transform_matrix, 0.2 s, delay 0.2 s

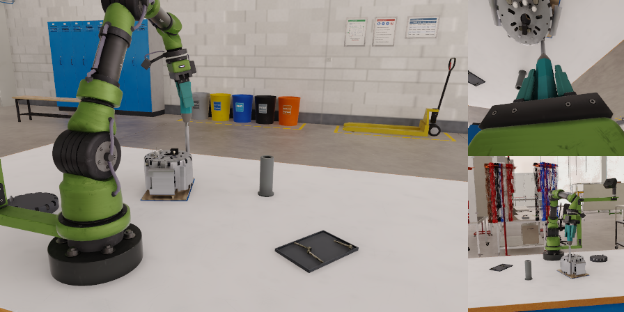R 471 35 257, 14 -16 -98, 77 63 0, 36. Camera -504 -452 383, 91 31 -26, 33 -94 1
matrix: -0.619 0.773 0.136 0.471 0.756 0.634 -0.163 0.035 -0.213 0.001 -0.977 0.257; gripper: 0.036

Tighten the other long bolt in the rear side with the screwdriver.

matrix: -0.619 0.774 0.134 0.471 0.756 0.634 -0.164 0.035 -0.212 0.000 -0.977 0.252; gripper: 0.026
